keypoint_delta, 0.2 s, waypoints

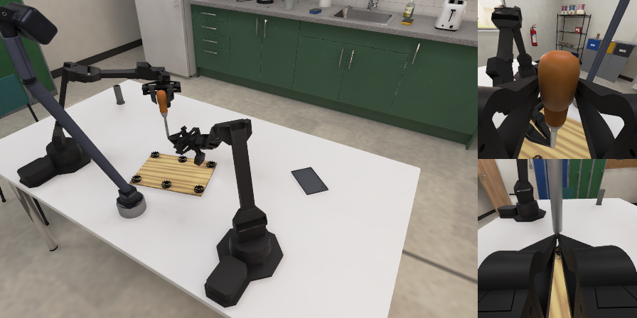R -281 734 1076, -88 22 42, 43 -2 90, 2. L -289 562 1072, 18 15 -97, -98 0 -18, 37. Camera 1633, 0 62 79, 100 0 0

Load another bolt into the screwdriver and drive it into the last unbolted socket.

R500501500501501503497501495 L500502500506499501496499500
